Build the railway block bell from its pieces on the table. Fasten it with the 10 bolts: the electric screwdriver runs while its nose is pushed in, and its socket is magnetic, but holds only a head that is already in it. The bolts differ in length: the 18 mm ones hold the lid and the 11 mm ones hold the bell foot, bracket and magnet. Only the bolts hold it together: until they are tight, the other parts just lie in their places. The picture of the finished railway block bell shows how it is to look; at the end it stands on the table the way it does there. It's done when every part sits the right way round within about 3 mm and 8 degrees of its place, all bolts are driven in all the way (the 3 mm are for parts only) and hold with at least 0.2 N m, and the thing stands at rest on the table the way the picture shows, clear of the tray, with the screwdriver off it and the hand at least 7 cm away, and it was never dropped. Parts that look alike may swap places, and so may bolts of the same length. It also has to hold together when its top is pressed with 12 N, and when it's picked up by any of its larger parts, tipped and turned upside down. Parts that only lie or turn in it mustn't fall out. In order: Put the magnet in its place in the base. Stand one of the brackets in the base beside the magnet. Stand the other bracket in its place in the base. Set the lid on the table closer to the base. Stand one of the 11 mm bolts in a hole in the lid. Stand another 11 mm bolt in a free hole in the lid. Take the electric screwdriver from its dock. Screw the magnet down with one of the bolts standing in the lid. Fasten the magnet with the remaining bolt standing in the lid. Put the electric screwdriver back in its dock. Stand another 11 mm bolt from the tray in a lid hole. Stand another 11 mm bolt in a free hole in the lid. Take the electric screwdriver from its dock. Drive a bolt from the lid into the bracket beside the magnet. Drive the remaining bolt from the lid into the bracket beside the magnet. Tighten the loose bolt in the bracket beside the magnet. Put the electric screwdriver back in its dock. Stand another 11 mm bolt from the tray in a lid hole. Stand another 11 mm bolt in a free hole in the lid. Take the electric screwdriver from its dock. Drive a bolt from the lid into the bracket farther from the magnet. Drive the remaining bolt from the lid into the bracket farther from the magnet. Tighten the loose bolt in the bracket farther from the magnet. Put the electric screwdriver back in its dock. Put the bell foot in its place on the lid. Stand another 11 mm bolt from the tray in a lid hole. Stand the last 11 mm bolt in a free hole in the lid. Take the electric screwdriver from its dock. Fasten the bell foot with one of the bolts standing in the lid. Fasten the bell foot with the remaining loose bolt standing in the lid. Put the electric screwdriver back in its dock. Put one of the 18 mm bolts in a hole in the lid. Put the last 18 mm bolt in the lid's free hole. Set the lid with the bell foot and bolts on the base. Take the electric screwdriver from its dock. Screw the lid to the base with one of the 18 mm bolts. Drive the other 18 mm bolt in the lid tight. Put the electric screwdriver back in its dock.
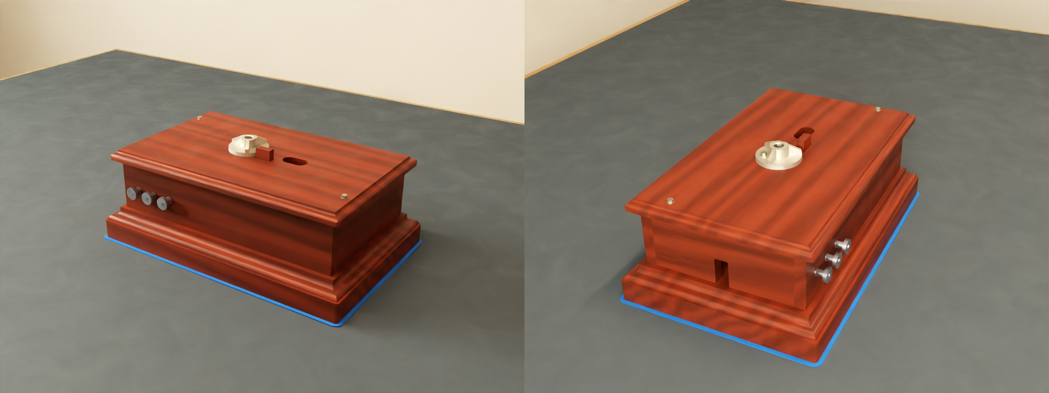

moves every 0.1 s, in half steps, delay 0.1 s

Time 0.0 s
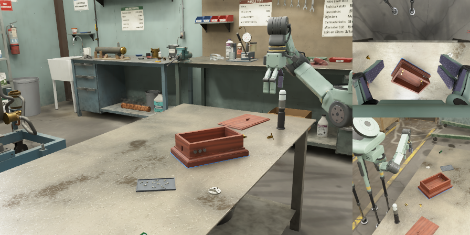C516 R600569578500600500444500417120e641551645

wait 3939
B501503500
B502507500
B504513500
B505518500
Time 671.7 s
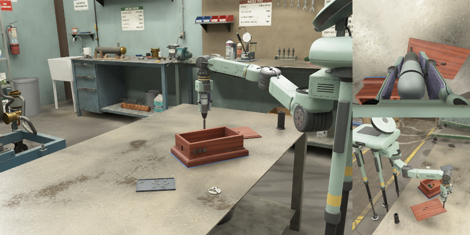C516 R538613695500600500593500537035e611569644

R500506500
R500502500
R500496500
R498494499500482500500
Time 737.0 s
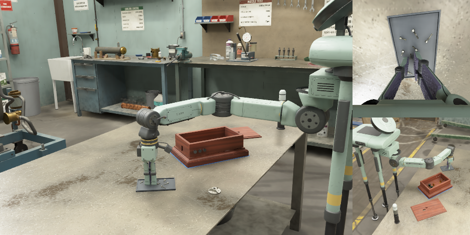C516 R475647547499600500494500400012e550587599

hold
R499502502500500500488
hold
hold
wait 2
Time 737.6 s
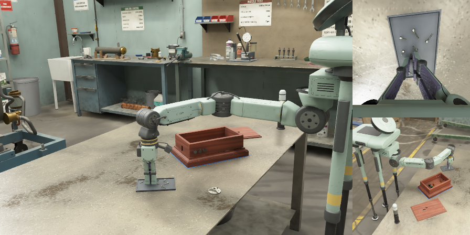C516 R475647548499600500494500400007e550587599

hold
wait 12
R500500500
R500498500
R501492503500504500500
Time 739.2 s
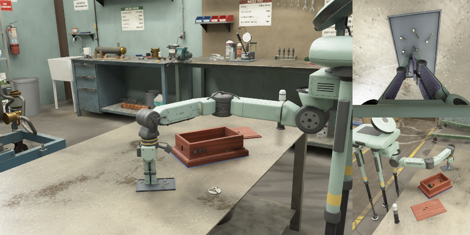C516 R475647548499600501494500400006e550587599

R502486505500510500500
R506478517500526500500
R513470533500546500500
R521462551498564499500
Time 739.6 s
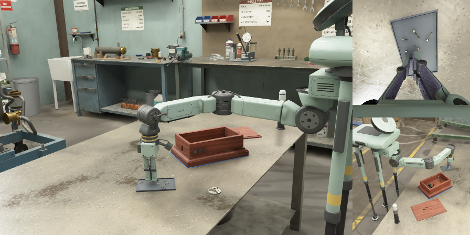C516 R476643550498600501480501402006e551585600

R528456567498578499500e534482552
R534456579499582497500
R538458590499584497500
R540460595499582497500
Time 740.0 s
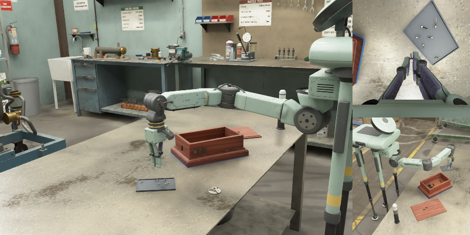C516 R482634565499600500430500428006e558581611

R539464594501580498500
R538466596501580498500
R540468597501580498500
R540468601500582500500
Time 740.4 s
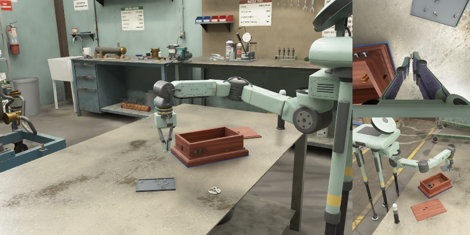C516 R491626586500600501402500481006e570576624

R539472599500582500500
R540476597499582497500
R539476599501584498500
R537480592501584498500
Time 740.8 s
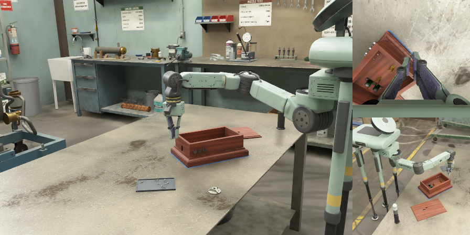C516 R499620608501600500410501543006e584571633

R538488585501588498500
R532498577501586498500e541496520
R523506558503570499500
R515514538503550499500
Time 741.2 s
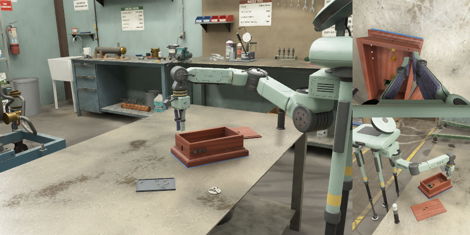C516 R507618626501600500452501588006e594568638

R510518519500530500500
R503516508500514500500
R499512502
hold
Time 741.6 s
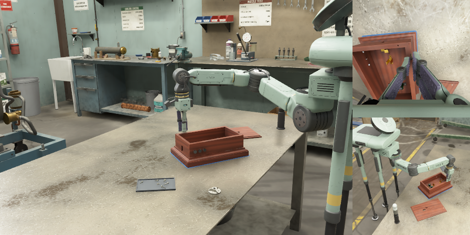C516 R508622630502600500471500596006e597569640

R500502500
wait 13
R501502498
R501504498503498499500
R500504500503498499514
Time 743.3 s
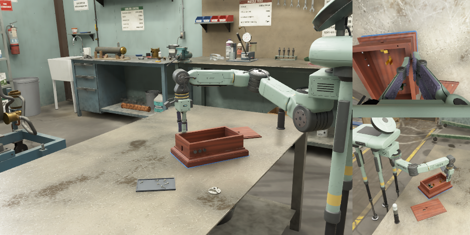C516 R508622629502600500470500596006e597569640

R500502500500500500508
R500500500500500500500
hold
hold
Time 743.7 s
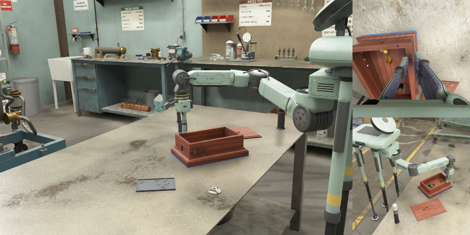C516 R509623629502600501470500595014e597570640

R500500500499496502500
R500498500498492506500
R496498499494490515500
R490498498487488527500
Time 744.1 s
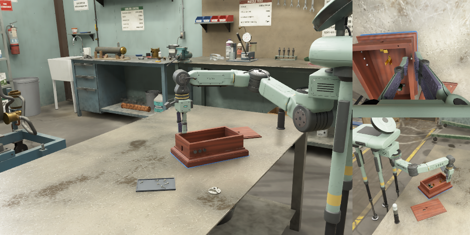C516 R508622629500600501467499594014e598570640

R490498498484492537500
R494498498483496545500
R500498500481500549500
R504498501479500548500
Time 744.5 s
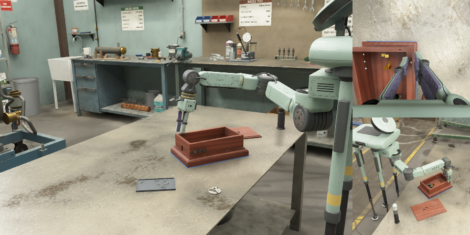C516 R507622629475596490461500592014e611577646

R506500502478500545500
R507502503480500546500
R507502503480500546500
R506502502480500546500
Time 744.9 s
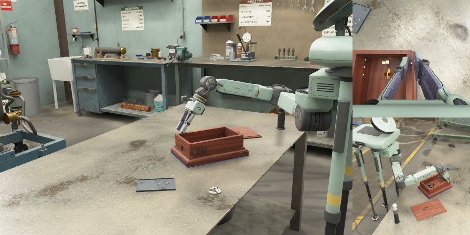C516 R508622629441577476462500592014e634600649

R506504502480500546500
R506504502481500544500
R504504501484500537500
R502504501490500526500
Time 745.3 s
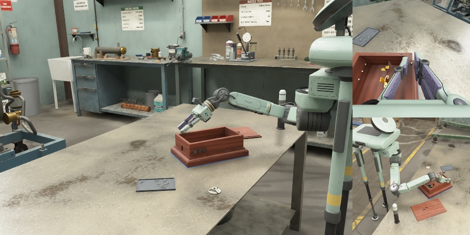C516 R509622630422553467462500592014e643618645

R502502501494500515500
hold
R500500500
hold
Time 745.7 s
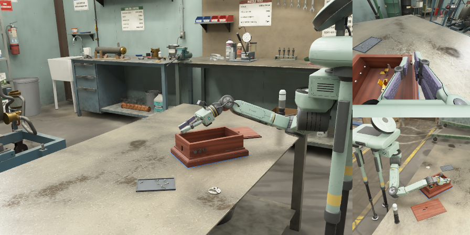C516 R510623630415541465462500592014e646628641

hold
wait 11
R500502500
R498504499
hold
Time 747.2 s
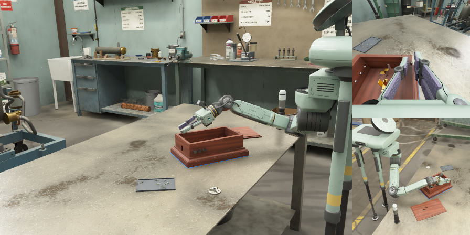C516 R510623630416541465462500592014e646628641

hold
R500500500500500500486
hold
hold
hold
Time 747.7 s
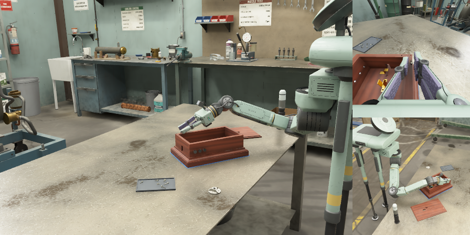C516 R509623630416541465462500592009e646628641

hold
hold
hold
hold
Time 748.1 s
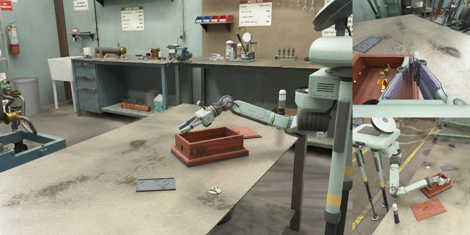C516 R509623630416541465462500592006e646628641

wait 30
R500498500
R499494502
R503488503499502497500
R507480503496504494500
R518470509488508487500
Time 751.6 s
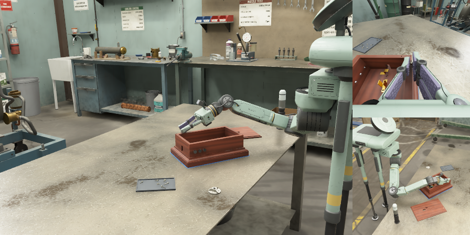C516 R509622630416541465462501593006e646627642

R534464517478516474500
R553468529469522464500
R568474535463528458500
R581484544460534454500
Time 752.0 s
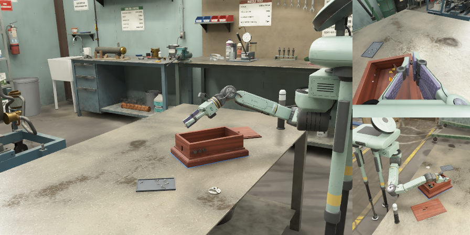C516 R517615634420550468475520595006e650616645

R588494551462536453500
R594502556466536455500
R595506554469536458500
R595512554471538459500
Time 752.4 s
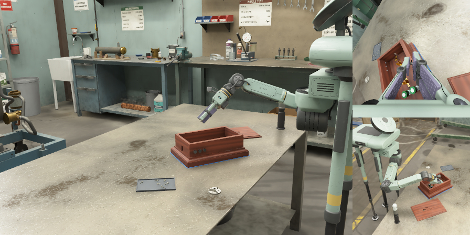C516 R538614646433569471516551585006e664599643

R591514552474538462500
R593516553476540463500
R594520551478542462500
R594524551480544462500
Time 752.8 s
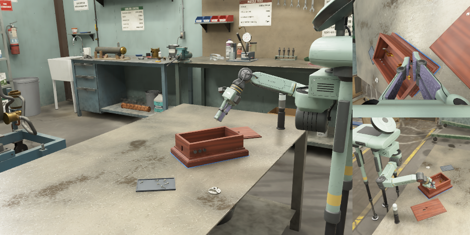C516 R555616656444579474549556567006e671591640

R590524550484542464500
R588526549486542465500
R590530550488546465500e522468483
R592532551488550465500
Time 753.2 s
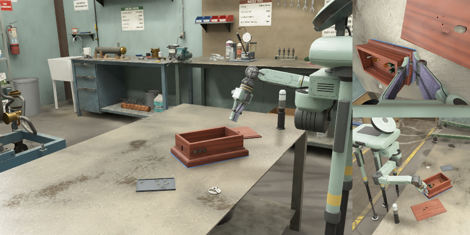C516 R575621667460589479580546538006e678582636

R590536550490552464500
R586540548493554463500
R580544544497556464500
R568548539498554467500
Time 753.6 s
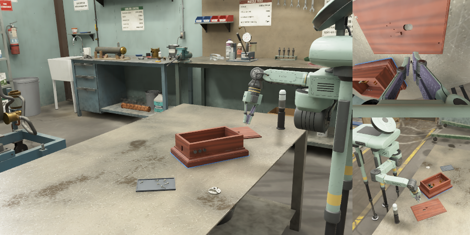C516 R595629677477596484597524500006e681575633

R555548530498546471500
R537544521500534478500
R517532511502520488500
R507520505502510494500
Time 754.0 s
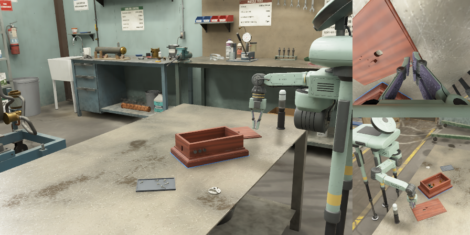C516 R607639684492599488594503466006e680571633

R502512501
hold
R500502500
R500500500
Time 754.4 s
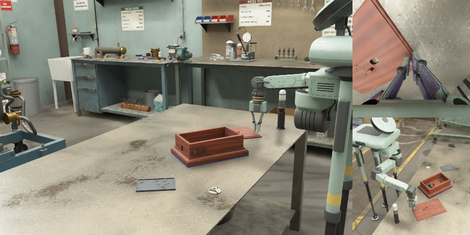C516 R608642685494599489592501462006e680572633

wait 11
R500500500501500498500
R500502500
hold
hold
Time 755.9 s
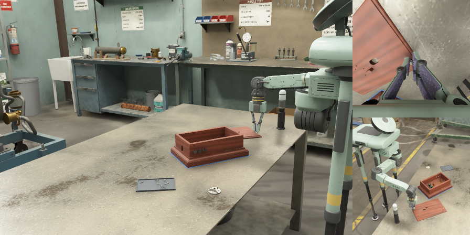C516 R608643685495599489592501462006e679572633

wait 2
R500504500
R500508500
R500508500
hold
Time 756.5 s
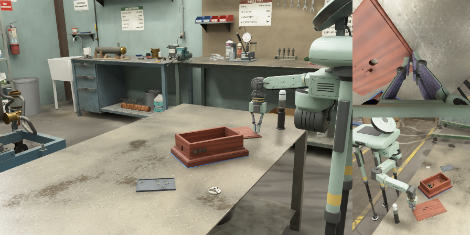C516 R608644685495599489592501462006e679572633

hold
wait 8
R499500497500500500514
R499500497500500500506
R500500500
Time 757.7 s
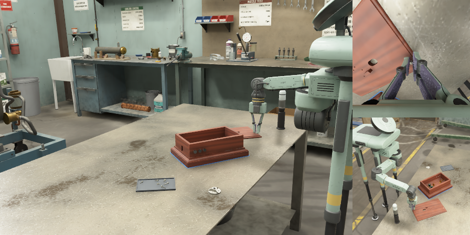C516 R608644684495599489592501462013e679572633

hold
hold
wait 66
R500496500
R502488501
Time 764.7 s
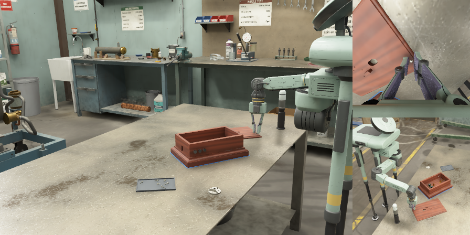C516 R608644684495599489592501462012e679572633

R503478503
R505462504500502500504
R510444508501502498500
R516426513503502499509
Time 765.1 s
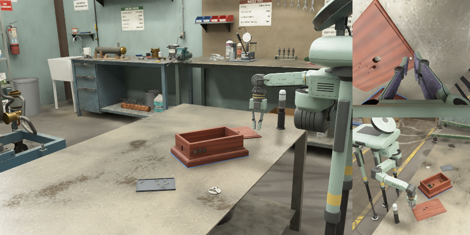C516 R609637685495599490592501461017e679570632

R522414515503504499500
R531410519503504499507
R539408521501504498500
R542412525501506498507e498472489
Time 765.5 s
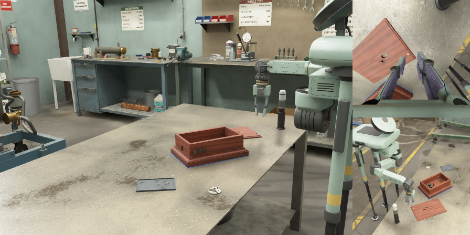C516 R616616689496600492591501458028e680559628

R547412529503506497500e500490496
R552416533503506497510e496496500
R555420536503506497500e490492503
R557426537503506497510e487492506
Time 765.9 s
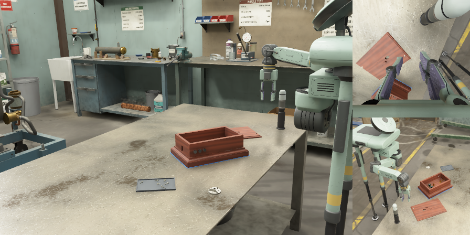C516 R625600695497600494589500455044e679558628

R564430540503506497500e484496509
R566446540503506497508
R565464542506508496500e486498509
R560486538506508496503
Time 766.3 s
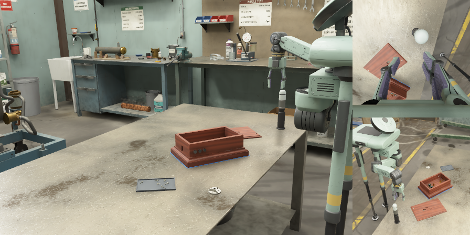C516 R640585705498600497586500450057e676556629

R548510531504506495500
R534520524503506497500
R518524514
R509518505503502499500
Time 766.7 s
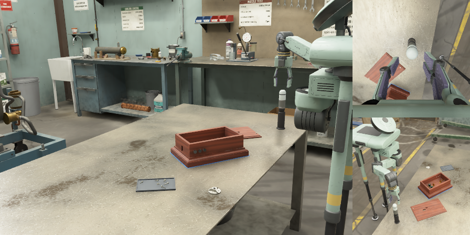C516 R648587710499600499584500446060e675557630

R504510501
R500504500
hold
hold
